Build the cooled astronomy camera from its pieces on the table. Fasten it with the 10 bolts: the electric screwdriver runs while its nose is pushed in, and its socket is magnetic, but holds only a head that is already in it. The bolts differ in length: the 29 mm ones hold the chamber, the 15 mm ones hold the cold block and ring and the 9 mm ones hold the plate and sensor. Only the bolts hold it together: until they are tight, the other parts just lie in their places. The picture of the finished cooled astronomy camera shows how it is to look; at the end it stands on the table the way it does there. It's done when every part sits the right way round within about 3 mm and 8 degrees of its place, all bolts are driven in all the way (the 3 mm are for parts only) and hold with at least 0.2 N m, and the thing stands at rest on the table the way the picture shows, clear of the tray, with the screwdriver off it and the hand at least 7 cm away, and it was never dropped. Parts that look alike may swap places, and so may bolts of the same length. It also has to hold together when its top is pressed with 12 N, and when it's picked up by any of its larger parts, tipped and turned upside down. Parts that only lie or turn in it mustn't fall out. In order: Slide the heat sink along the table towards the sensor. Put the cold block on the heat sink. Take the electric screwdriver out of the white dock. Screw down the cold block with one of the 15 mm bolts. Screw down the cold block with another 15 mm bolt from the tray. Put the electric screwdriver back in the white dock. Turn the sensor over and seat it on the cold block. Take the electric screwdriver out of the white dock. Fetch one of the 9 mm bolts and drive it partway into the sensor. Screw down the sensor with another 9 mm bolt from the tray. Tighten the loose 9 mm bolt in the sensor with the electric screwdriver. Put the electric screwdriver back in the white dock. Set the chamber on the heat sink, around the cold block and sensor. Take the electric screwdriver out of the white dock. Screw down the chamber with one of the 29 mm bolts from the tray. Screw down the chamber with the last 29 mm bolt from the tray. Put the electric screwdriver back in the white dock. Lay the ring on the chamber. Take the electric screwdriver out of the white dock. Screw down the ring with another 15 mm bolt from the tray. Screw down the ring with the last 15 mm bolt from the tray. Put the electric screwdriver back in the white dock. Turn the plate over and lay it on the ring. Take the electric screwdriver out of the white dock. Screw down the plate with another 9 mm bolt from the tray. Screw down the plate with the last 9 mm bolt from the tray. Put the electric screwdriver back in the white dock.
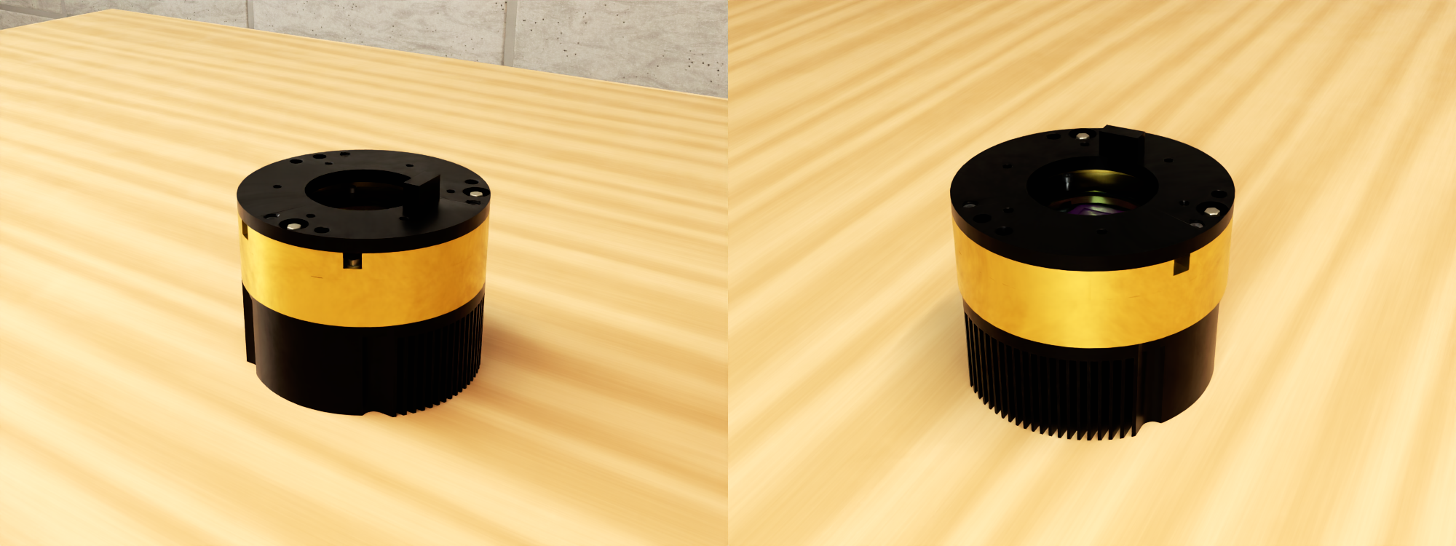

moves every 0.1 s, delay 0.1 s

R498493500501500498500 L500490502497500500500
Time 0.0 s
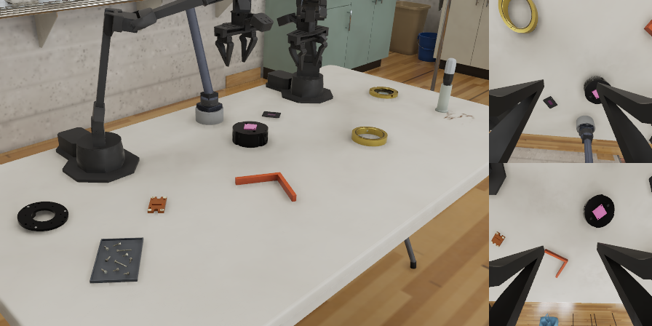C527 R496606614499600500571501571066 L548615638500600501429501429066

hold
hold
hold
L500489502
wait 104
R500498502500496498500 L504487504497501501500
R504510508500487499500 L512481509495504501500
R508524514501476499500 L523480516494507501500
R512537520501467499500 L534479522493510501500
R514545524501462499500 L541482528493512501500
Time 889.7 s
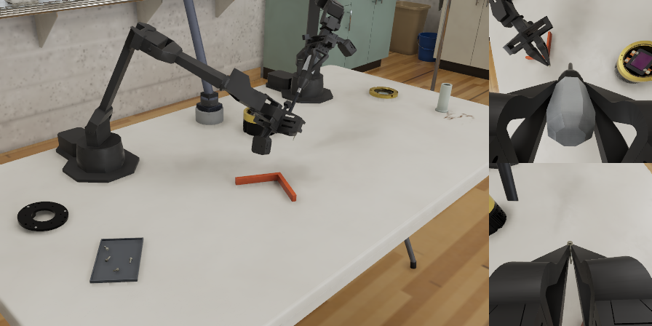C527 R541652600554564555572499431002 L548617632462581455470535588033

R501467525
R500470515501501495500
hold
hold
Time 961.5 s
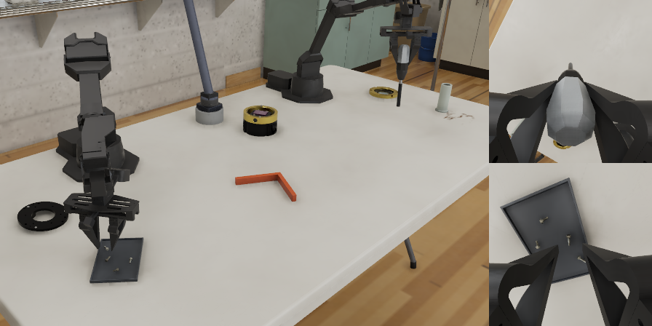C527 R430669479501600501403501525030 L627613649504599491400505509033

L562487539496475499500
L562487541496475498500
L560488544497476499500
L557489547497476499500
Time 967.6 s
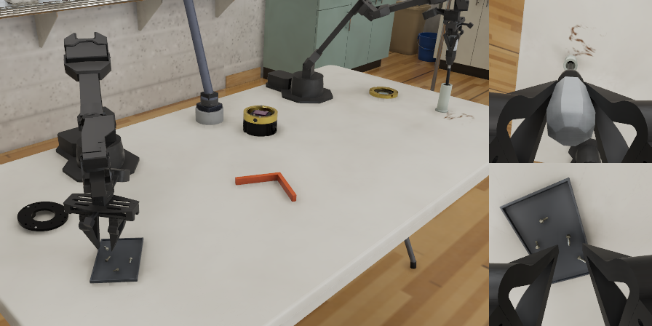C527 R430669479501600501403501525030 L690622719507600497449501414033

L506527498500500503500
L503521499
L501507500499500498500
L499495501498500495500
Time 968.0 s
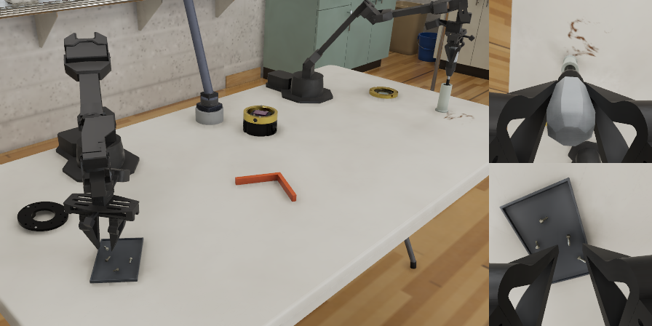C527 R430669479501600501403501525030 L691632718502600498449499414033

L499488501
L499480501
hold
hold
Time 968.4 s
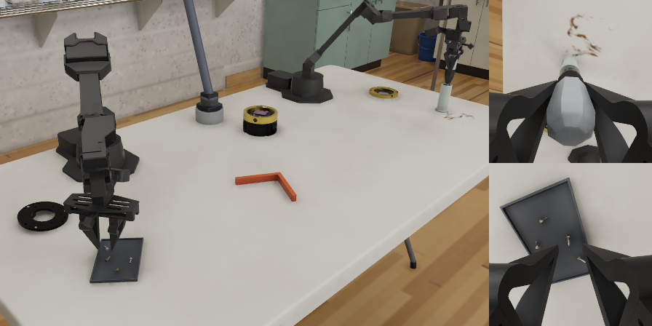C527 R430669479501600501403501525030 L691638718501600498449499414033

L499469501
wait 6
L499470501
L498472502
L498473502
hold
hold
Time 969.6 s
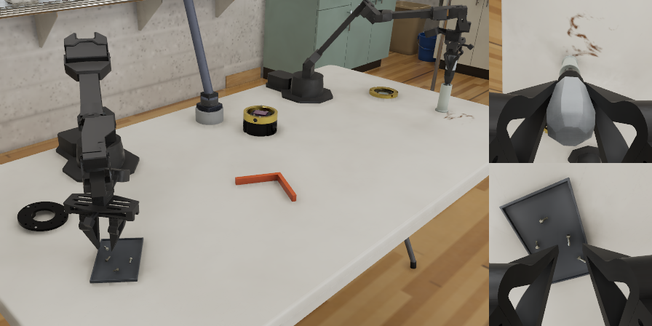C527 R430669479501600501403501525030 L691638718501600498449499414033

hold
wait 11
L499471501
L499475501
L499478501
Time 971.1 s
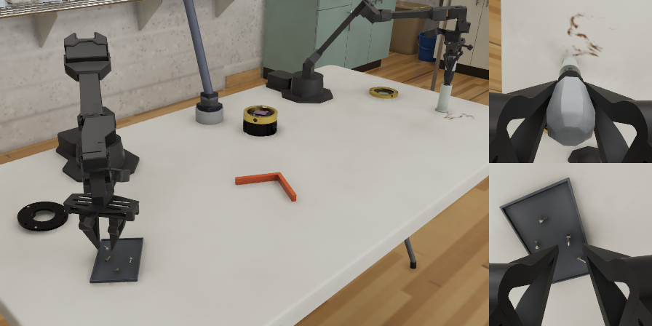C527 R430669479501600501403501525030 L691639718501600498449499414033

L499480501
L500478501
hold
hold
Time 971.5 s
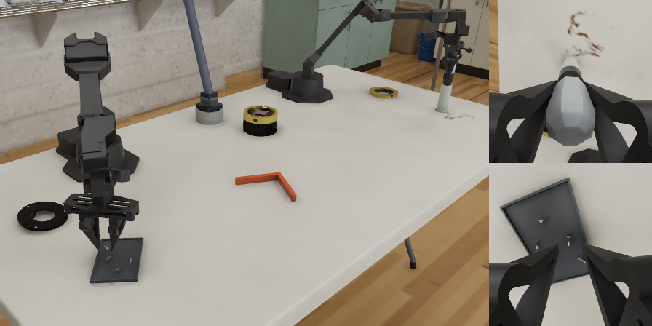C527 R430669479501600501403501525030 L691642718501600498449499414033

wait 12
L500471500498500493527
hold
hold
hold
